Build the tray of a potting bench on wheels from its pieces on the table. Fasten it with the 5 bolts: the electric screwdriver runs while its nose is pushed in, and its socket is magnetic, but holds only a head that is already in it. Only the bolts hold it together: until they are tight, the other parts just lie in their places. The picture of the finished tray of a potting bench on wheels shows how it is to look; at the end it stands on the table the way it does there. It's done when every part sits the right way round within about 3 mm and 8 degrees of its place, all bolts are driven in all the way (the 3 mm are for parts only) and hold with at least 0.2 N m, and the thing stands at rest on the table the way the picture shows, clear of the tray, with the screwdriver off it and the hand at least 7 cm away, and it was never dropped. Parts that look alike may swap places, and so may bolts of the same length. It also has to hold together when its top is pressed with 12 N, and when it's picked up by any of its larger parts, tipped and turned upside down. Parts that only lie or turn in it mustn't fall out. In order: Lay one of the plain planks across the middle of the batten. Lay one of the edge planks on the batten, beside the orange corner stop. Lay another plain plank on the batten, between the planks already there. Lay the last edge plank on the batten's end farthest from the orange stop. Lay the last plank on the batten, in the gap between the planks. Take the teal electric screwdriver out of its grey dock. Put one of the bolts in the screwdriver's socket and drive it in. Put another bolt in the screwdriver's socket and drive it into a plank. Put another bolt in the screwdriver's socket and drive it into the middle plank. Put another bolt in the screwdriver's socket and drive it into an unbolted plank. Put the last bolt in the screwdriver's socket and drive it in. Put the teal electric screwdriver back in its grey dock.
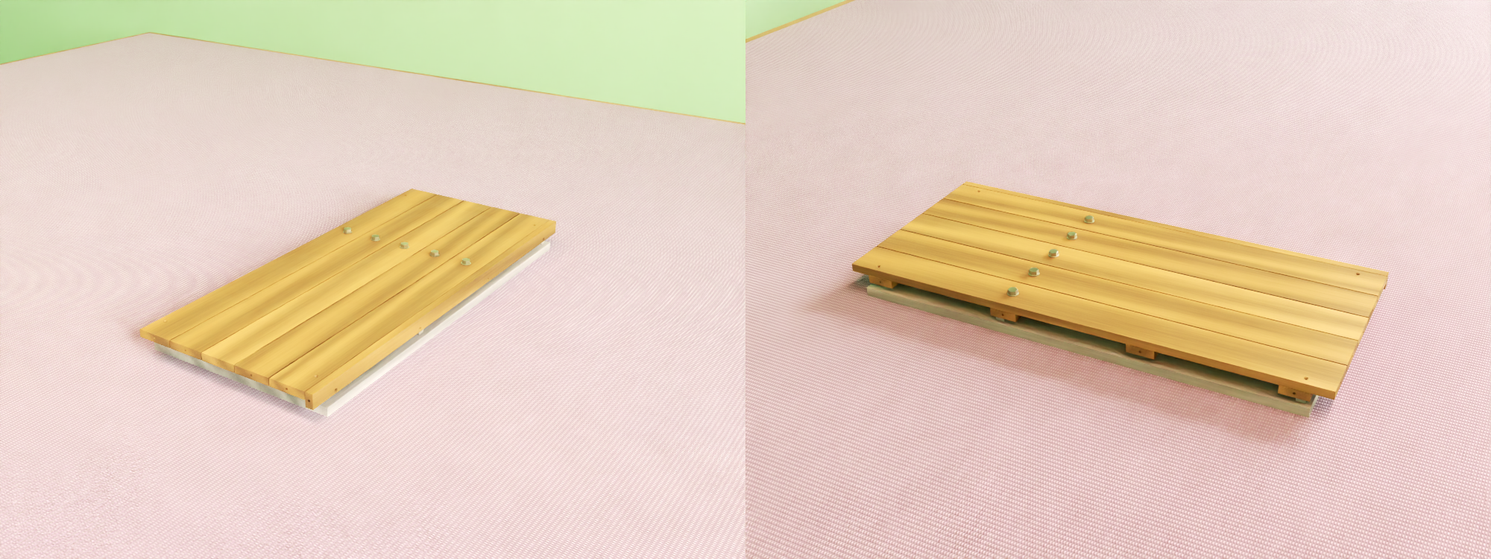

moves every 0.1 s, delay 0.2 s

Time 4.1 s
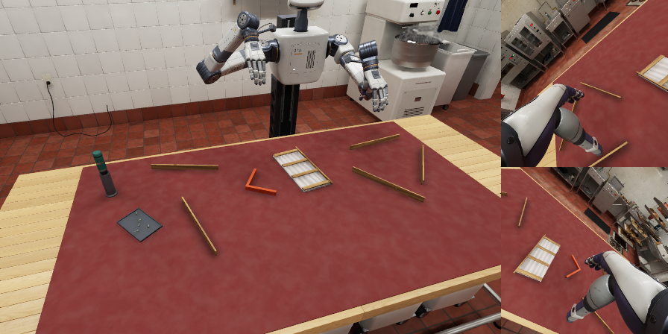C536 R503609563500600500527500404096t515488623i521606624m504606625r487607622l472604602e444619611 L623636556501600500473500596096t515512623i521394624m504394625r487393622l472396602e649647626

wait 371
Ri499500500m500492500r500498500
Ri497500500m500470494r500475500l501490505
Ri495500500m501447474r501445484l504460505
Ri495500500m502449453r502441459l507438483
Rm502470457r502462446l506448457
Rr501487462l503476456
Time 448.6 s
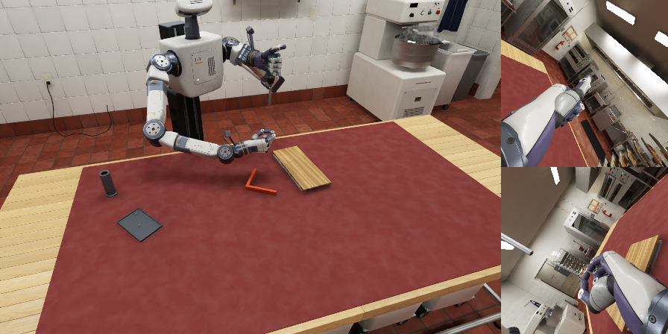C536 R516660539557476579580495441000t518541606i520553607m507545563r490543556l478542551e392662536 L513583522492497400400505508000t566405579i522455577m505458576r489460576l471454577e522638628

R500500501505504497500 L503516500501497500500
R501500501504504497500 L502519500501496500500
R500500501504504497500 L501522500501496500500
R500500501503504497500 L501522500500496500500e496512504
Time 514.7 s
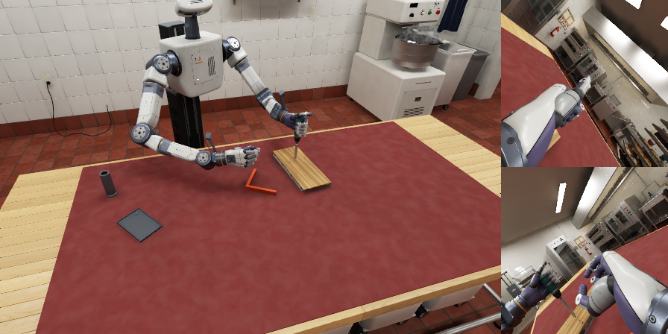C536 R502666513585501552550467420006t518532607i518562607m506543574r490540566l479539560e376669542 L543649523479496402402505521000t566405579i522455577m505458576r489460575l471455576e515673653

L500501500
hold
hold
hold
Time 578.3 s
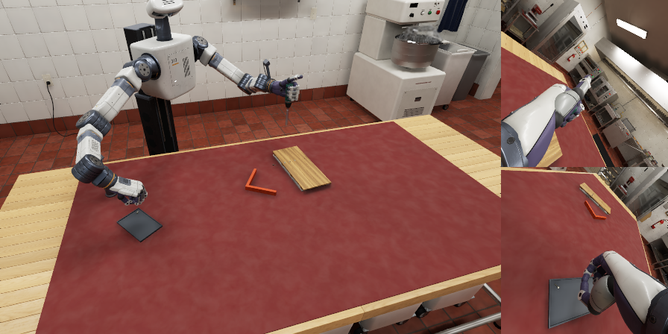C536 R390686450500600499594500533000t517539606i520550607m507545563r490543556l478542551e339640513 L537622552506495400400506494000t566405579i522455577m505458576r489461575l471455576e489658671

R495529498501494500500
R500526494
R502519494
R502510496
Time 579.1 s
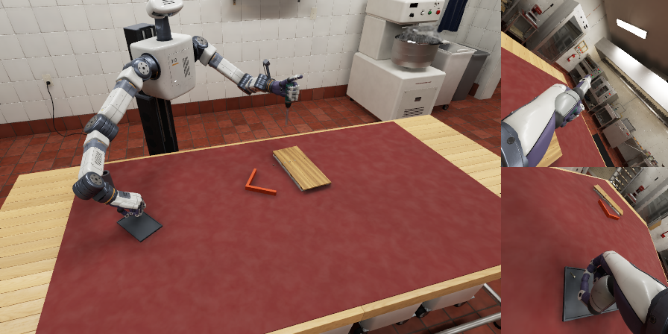C536 R387700450500600500591500542000t517539606i520550607m507545563r490543556l478542551e346644513 L537622552506495400400506494000t566405579i522455577m505458576r489461575l471455576e489658671

hold
R500500500
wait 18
R497502504500502500500
R495504509500503500500
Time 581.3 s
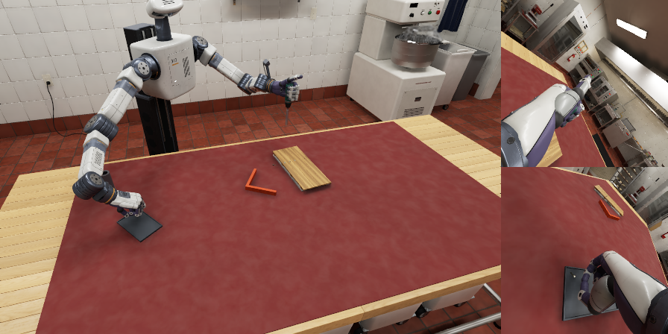C536 R387700450500600500590500543000t517539606i520550607m507545563r490543556l478542551e346644513 L537622552506495400400506494000t566405579i522455577m505458576r489461575l471455576e489658671

R493505512500503500500
R495504511
R497503507
R499503503
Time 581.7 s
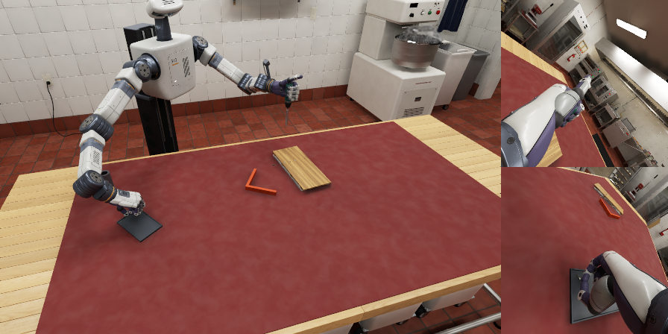C536 R385702453500600500592500540000t517539606i520550607m507545563r490543556l478542551e340645515 L537622552505495400400506494000t566405579i522455577m505458576r489461575l471455576e489658671

R500503501
R500502501
hold
hold
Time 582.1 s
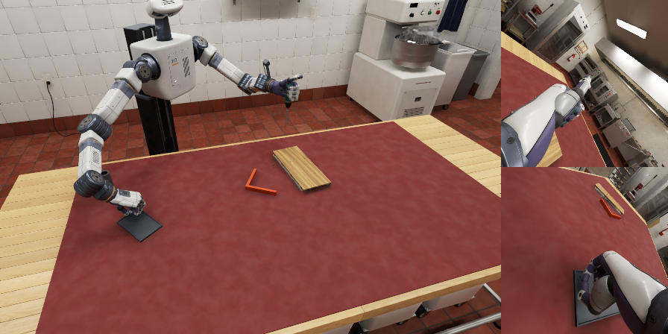C536 R385703454500600500592500540000t517539606i520550607m507545563r490543556l478542551e337646516 L537622552506495400400506494000t566405579i522455577m505458576r489461575l471455576e489658671

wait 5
R500501500
hold
R500502500
R501502501
R504502501
R506502502
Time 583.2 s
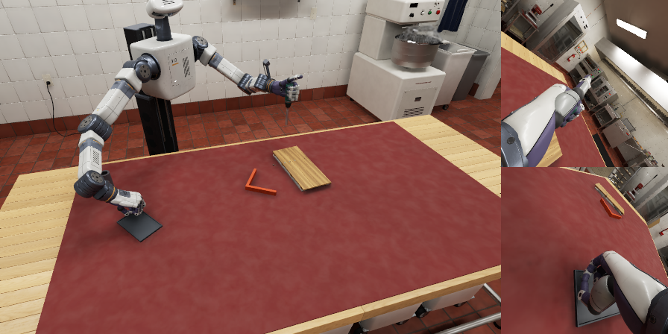C536 R385703454500600500592500540000t517539606i520550607m507545563r490543556l478542551e338646516 L537622552506495400400506494000t566405579i522455577m505458576r489461575l471455576e489658671

R506501502
R506501502
R505501502
R506502503
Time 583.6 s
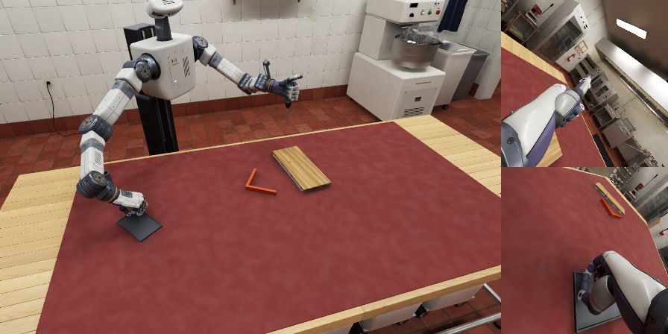C536 R387704455500600500592500540000t517539606i520550607m507545563r490543556l478542551e338647516 L537622552506495400400506494000t566405579i522455577m505458576r489461575l471455576e489658671

R505502503
R505502503
R505501503
hold
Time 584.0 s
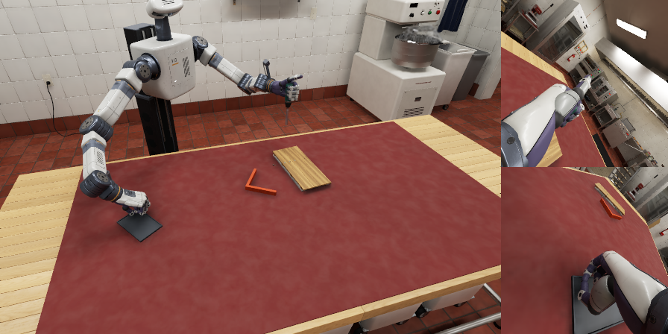C536 R389704456500600500592500540000t517539606i520549607m507545563r490543556l478542551e338647517 L537622552506495400400506494000t566405579i522455577m505458576r489461575l471455576e489658671

R503501503
hold
hold
hold
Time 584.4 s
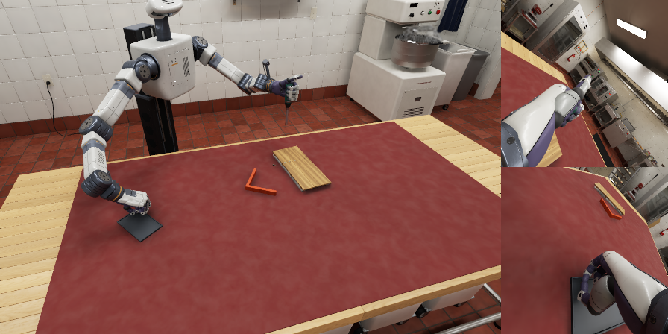C536 R390704456500600500592500540000t517538606i520548606m507545563r490543556l478542551e338648517 L537622552506495400400507494000t566405579i522455577m505458576r489461575l471455576e489658671

Re508513504
R501500502
R502498502t501506498
R501494500
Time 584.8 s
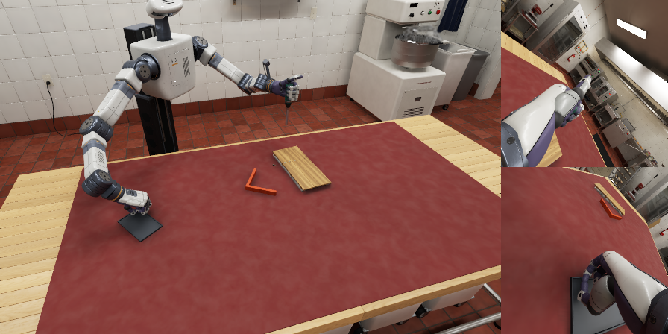C536 R390704456500600500592500540000t517538606i520549607m507545563r490543556l478542551e339649517 L537622552506495400400507494000t566405579i522455577m505458576r489461575l471455576e489658671

R500489497
R499488493
R499492489
R499496491
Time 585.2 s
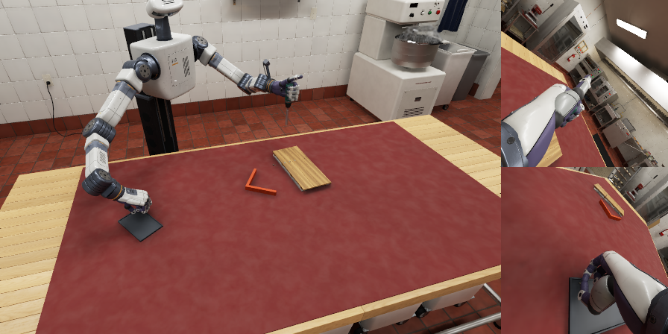C536 R390703456500600500592500540000t517539606i520549607m507545563r490543556l478542551e340650517 L537622552506495400400506494000t566405579i522455577m505458576r489461575l471455576e489658671

hold
hold
hold
hold
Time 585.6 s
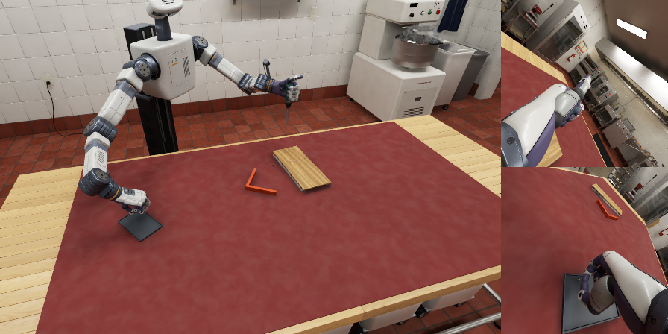C536 R390700453500600500592500540000t517539606i520550607m507545563r490543556l478542551e343648516 L537622552506495400400506494000t566405579i522455577m505458576r489461575l471455576e489658671

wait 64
R500498500i500497498
R500493500t501502499i500500499m500499504r500499502l500499501
R500487500500501500500t500498500i499506500m500500507r500499504l501498506
R501484500500503501500t500496501i499508501m500499510r500498509l501498505
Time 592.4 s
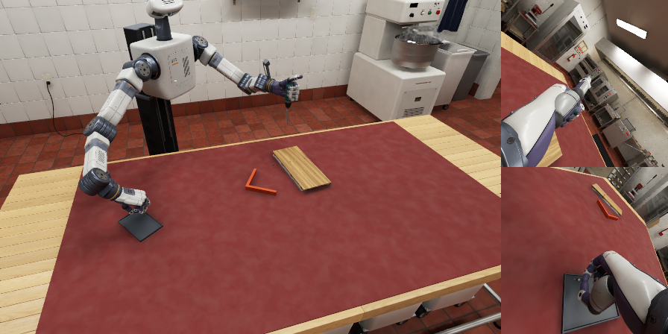C536 R390700453500600500592500540000t517539606i520550607m507545563r490543556l478542551e343648516 L537622552506495400400506494000t566405579i522455577m505458576r489461575l471455576e489658671

R502485500501507501500i499507501
R503487500502513501500t500497500m500500505l500500502
R504489500503519501500r500500502
R505490500503524502500l500500502
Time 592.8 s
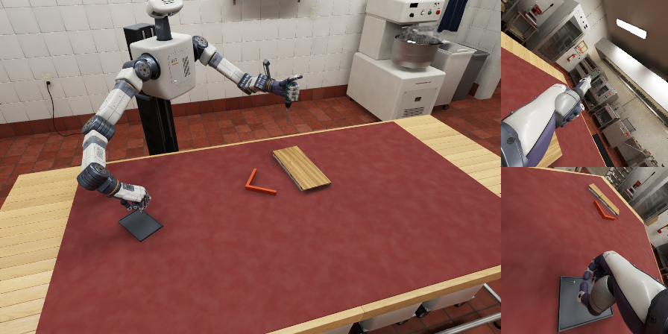C536 R390694453499600500593501536000t517536607i519557608m507543572r490541564l479539556e341647515 L537622552506495400400506494000t566405579i522455577m505458576r489461575l471455576e489658671

R505491500503528502500l500500502
R506491501504531502500
R507493501504532501500l500500501
R509493501505533500500e484504509
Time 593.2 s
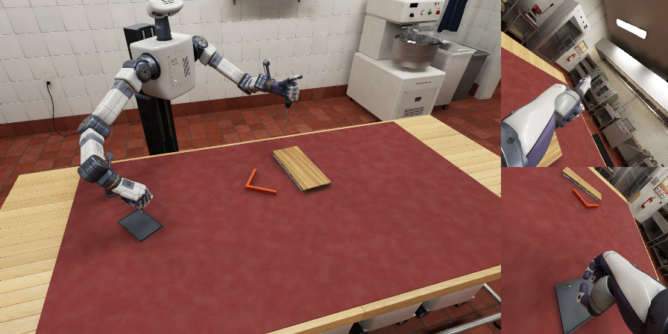C536 R392690453497600505600502506001t517535606i519559608m507544574r490541566l479539558e335648518 L537622552506495400400506494000t566405579i522455577m505458576r489461575l471455576e489658671

R509495501505533500500
R509495501505532500500
R510496500504531499500
R511497500503527499500
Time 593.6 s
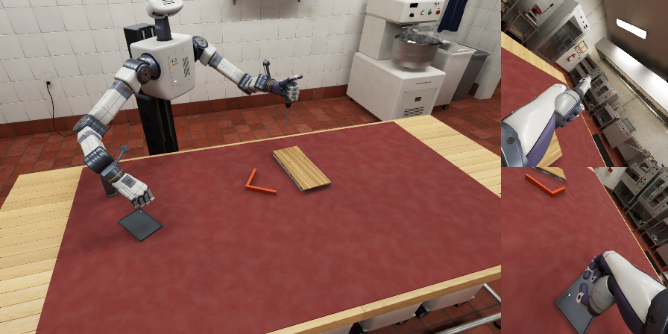C536 R396688454500599512593505464002t517535606i519559608m507544574r490541566l478539559e328649522 L537622552506495400400506494000t566405579i522455577m505458576r489461575l471455576e489658671

R512497500503523499500
R511497501503518499500
R509497501502513499500
R505499501501507499500
